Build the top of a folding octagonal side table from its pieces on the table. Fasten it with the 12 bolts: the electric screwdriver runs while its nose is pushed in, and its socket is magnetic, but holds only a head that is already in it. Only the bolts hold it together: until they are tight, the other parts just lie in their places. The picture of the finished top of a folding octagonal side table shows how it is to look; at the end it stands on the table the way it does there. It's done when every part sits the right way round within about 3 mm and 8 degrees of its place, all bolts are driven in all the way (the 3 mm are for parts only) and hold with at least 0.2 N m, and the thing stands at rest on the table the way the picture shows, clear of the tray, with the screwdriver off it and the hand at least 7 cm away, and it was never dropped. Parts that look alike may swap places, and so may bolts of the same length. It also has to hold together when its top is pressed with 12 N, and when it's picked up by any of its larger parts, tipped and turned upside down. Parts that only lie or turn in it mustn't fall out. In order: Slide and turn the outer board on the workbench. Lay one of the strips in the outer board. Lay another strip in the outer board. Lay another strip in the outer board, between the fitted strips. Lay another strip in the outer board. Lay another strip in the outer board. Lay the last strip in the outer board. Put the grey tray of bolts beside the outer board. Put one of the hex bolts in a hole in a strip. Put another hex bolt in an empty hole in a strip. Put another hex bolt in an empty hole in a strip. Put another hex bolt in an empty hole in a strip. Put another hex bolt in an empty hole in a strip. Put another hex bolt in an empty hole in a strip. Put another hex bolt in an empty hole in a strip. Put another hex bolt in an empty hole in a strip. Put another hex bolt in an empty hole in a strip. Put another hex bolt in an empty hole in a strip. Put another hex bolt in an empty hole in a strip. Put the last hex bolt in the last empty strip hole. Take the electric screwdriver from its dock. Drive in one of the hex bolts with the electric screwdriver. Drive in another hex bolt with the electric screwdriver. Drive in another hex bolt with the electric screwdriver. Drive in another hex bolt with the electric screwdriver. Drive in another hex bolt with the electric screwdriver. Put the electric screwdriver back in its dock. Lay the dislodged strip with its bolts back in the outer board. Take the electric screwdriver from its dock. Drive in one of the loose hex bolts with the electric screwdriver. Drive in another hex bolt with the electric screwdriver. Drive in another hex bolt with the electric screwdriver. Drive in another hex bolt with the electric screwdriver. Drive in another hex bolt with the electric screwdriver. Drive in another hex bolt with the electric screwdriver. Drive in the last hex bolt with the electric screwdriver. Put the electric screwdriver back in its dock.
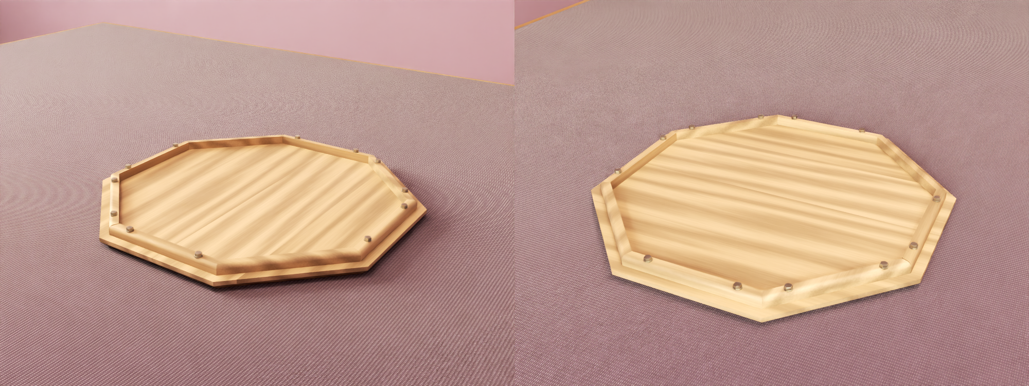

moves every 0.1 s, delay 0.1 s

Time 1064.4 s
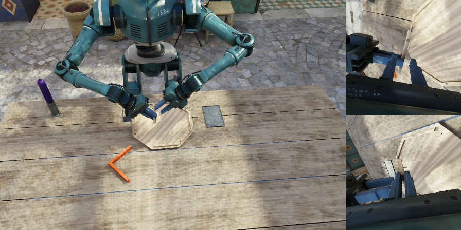C548 R481730455571571506430571493008e379693494 L483723459430571495571570506030e580670511

hold
hold
hold
hold
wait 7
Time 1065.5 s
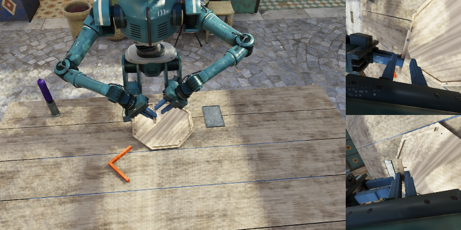C548 R481730455571571506430571493008e379693494 L483723459430571495571570506030e580670511

hold
hold
hold
hold
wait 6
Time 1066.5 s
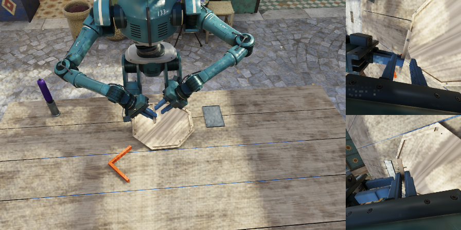C548 R481730455571571506430571493008e379693494 L483723459430571495571570506030e580670511

hold
hold
hold
hold
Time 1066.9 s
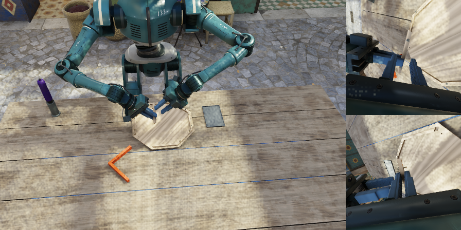C548 R481730455571571506430571493008e379693494 L483723459430571495571570506030e580670511

hold
hold
hold
hold
